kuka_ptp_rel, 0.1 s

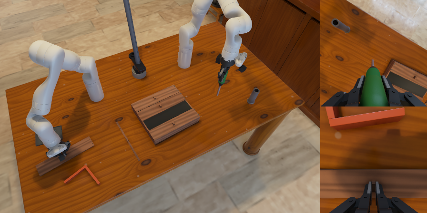R joints -29 40 19 109 -22 34 70, 384 -621 795, 0 -1 -100, 14 -99 1, 7. L joints -10 18 -21 88 7 75 -42, 480 290 1060, 0 1 -100, 50 -87 -1, 38. Camera 1078 -391 1966, -51 27 -82, 45 89 1

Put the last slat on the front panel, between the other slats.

R: PTP_REL {A1 0.79, A2 -1.53, A3 1.20, A4 -0.57, A5 0.65, A6 2.22, A7 -0.47}
R: GRIP(0.4)
L: GRIP(0.0)
